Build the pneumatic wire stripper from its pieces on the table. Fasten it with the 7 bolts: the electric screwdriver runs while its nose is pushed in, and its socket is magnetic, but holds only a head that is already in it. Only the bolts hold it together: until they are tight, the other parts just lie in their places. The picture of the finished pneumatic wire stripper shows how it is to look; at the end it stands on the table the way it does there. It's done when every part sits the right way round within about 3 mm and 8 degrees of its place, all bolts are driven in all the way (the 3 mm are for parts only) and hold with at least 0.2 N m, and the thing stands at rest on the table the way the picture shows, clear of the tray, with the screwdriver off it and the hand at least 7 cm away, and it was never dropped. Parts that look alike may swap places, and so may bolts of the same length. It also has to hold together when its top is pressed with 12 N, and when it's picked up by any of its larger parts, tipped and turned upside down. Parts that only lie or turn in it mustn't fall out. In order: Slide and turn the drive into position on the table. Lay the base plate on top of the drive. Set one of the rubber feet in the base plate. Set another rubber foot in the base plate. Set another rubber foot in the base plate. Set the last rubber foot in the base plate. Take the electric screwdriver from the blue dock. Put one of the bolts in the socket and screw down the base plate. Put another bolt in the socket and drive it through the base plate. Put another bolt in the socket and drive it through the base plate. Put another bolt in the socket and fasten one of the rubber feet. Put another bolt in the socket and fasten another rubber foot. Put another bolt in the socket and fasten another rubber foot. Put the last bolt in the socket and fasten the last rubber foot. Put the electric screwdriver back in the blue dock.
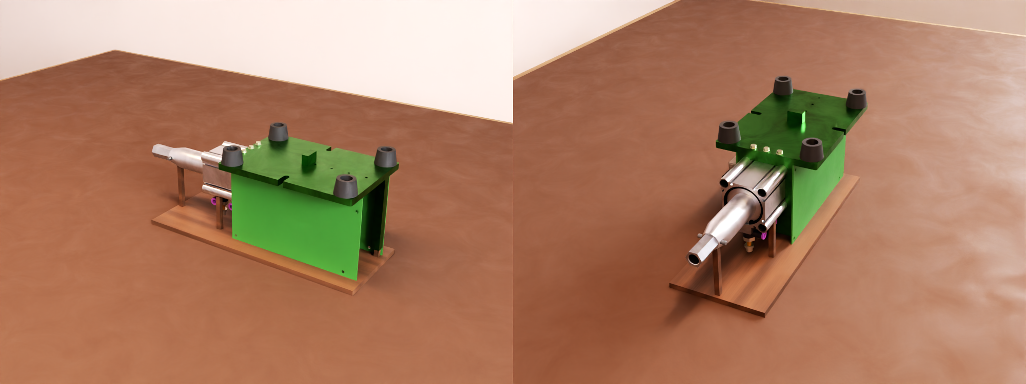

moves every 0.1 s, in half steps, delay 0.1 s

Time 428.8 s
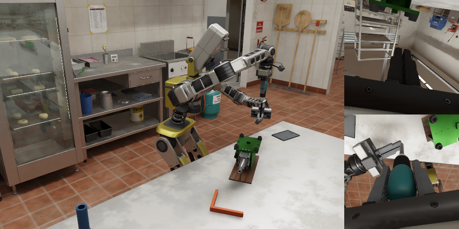C522 R615624635500600500449500414034e556588598 L614665635465509407594500465002e610670754

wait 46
R499500503
R496500506
R495506504
R496510502
R498516501
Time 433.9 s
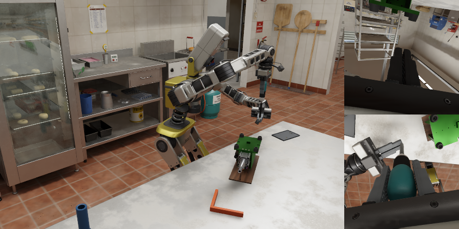C522 R615625635500600500449500414034e556588598 L614665635465509407594500465002e610670754

R500516500 L500496500498500501500
R500514500
L500492500496500502505
R501510502
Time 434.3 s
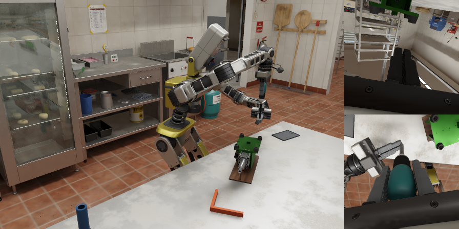C522 R615627635500600500449500414034e556588597 L614666635465509407594500465002e610670754

R500510500
L500494500498500501505
R500506500
R501500502
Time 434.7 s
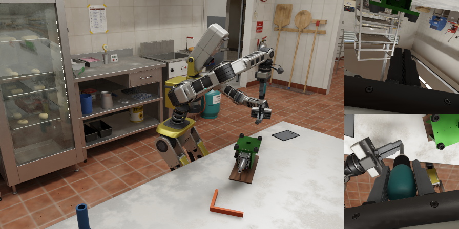C522 R615627635500600500449500414034e556589596 L614666635465509407594500465002e610670754

R501496502
hold
hold
R500502500
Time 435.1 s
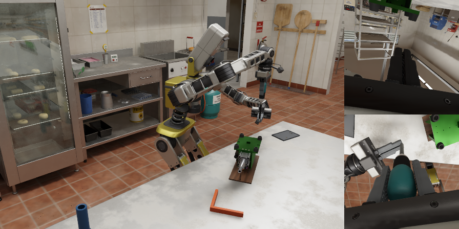C522 R615627636500600500449500414034e556588597 L614665635465508407594500465002e610671754

L498500501
Re519538489
hold
hold
hold
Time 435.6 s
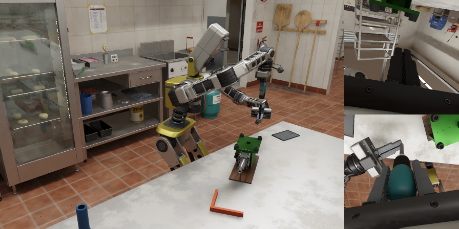C522 R615627636500600500449500414034e559593596 L614665635465508407594500465002e610670755

hold
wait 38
Re495492502 L500500500500500500516
Le504494500
hold
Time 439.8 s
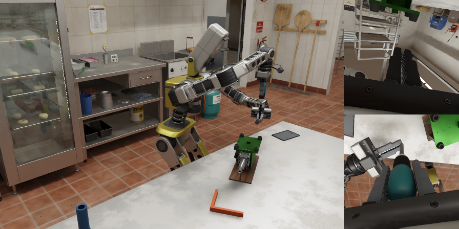C522 R615627636500600500449500414034e558593596 L614665635465508407594500465018e610671754

R500496500
hold
L503500507
L507498516
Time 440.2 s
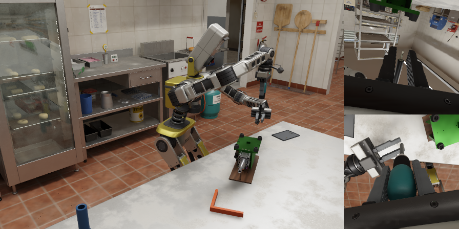C522 R615627636500600500449500414034e558592596 L614665635465508407594501465018e610670755

L514496533503500503500
R499498498 L520496546510500507500
R497500488500504500500 L524502550521496519500
R495502474500506500500 L529506546533492531500
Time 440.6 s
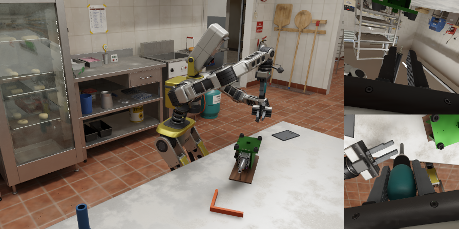C522 R615627636500600500449500414034e558592596 L617665642465510407594504465018e610667760

R491502456500510500500 L534512538545488543500
R488502442500512500500 L540516531554482548496
R485506430500514500500 L544520525557478551500
R482510425501516502500 L546522521557472551496
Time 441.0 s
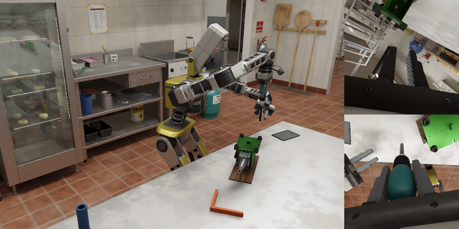C522 R613628627500600500443500418034e555593590 L624667650467529410590540481014e613655766

R483514427501516502500 L547524519557468549500
R486518432500516500500 L547524519556464548500
R491520445500514500500 L547524517555458546500
R494522461500512500500 L548524516553454542500
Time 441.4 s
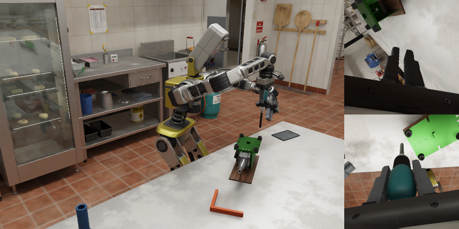C522 R610631611500600500434500425034e548596580 L634672655471554421568570522010e618647763

R497518477498510501500 L550526515552452538500
R499510487498506501500 L551526512553448536500
R501504497500502500500 L549526511551444532500
R500500500 L548526510550440528500
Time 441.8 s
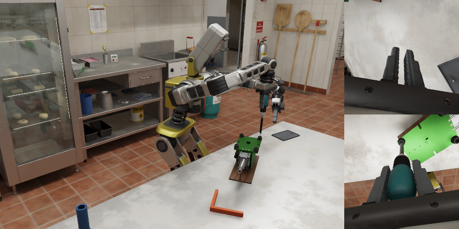C522 R609635605499600499429499430034e546598577 L645677658477575437531567568010e623642756

L546528510548438525500
L547528512546436521500
L545530513544434516500
L542530512542432512500
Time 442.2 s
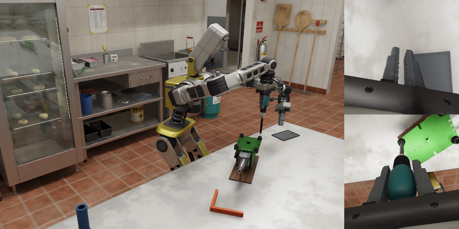C522 R609635605500600500428500430034e546598576 L655683660485590459483539591010e628639746

L538532512540430506500
L533532512538428503500
L524530509535432500500
L517526508531440497500
